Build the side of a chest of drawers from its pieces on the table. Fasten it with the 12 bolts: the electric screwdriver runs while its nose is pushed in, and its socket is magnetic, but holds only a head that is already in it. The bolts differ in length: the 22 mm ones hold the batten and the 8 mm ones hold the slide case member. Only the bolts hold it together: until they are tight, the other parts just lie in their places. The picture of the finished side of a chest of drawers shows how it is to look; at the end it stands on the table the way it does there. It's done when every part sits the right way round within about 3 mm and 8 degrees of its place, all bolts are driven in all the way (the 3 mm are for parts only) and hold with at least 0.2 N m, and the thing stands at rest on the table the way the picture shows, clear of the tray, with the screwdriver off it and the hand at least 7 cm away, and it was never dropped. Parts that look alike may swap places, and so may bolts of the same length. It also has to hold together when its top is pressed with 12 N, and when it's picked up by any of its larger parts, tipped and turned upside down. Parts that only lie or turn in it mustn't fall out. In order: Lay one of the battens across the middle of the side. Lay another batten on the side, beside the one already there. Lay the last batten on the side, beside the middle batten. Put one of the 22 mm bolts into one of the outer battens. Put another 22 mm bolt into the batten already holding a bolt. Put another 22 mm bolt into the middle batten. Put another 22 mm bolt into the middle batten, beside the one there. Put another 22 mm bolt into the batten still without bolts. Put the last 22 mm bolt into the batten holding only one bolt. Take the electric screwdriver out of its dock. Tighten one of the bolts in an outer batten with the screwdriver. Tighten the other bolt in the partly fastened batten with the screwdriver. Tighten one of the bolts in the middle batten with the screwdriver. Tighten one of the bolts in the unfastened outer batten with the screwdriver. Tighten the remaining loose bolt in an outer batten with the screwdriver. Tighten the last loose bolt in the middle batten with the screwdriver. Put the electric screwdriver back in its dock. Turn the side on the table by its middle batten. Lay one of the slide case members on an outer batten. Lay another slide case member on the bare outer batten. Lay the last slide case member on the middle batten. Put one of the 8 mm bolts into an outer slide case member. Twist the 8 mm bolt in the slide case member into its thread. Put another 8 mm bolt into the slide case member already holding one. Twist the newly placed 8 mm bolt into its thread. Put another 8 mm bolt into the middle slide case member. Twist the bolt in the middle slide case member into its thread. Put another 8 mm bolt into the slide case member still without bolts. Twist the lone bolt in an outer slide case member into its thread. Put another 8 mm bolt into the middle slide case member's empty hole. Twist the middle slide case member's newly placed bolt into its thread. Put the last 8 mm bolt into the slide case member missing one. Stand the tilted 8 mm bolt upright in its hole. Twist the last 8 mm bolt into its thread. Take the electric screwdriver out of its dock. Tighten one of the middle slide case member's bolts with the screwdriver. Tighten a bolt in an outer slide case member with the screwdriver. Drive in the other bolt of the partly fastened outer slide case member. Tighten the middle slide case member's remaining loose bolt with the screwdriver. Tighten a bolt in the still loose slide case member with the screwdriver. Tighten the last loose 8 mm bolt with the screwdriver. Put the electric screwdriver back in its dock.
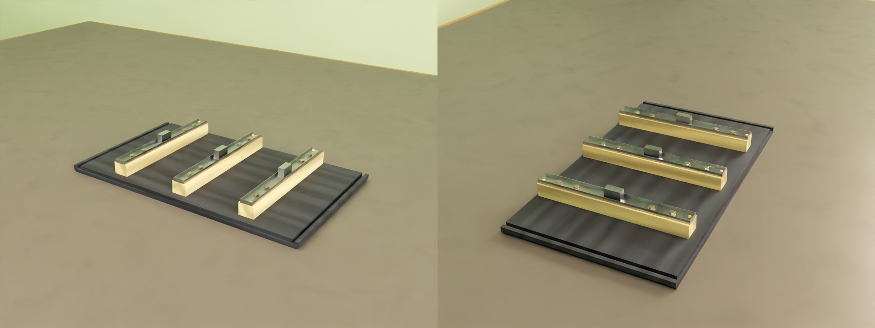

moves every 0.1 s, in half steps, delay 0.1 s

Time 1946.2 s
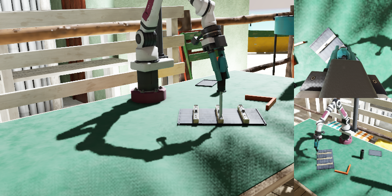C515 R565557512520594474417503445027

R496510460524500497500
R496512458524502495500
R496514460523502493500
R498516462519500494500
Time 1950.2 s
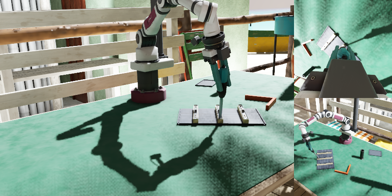C515 R562561498525596516417529452027

hold
hold
hold
hold
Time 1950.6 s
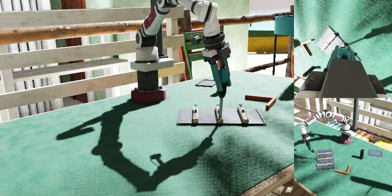C515 R562561498525596516417529452027

hold
hold
hold
hold
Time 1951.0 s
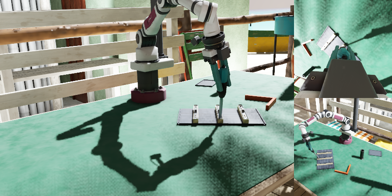C515 R562561498525596516417529452027

hold
hold
hold
hold
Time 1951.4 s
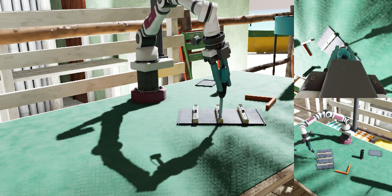C515 R562561498525596516417529452027

hold
hold
hold
hold
